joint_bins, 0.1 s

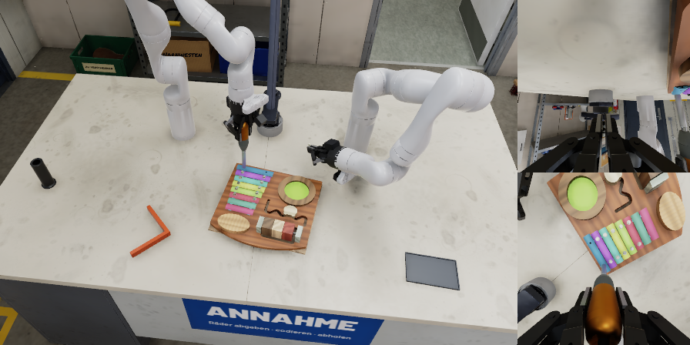R joints 4 20 -64 117 21 55 -29, 241 -66 200, 1 1 -100, 77 -64 -1, 34. L joints -22 57 -22 128 -27 53 -16, 185 167 89, -64 -64 -43, 71 -71 0, 4. Camera 1191 87 1103, -65 -7 -75, -11 99 0

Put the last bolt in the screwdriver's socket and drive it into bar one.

126 127 127 127 126 130 130 0 128 128 128 128 128 128 128 0
